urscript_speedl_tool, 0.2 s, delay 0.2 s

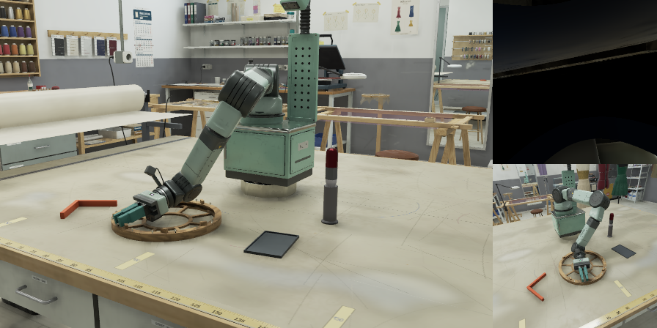R -337 426 1250, -71 23 -67, 68 0 -73, 14. Camera 465, 0 22 98, 100 0 0

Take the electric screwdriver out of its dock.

speedl(in_tool([0.000, 0.000, 0.000, 0.00, 0.00, 0.00]), a=5)
rq_move(198)
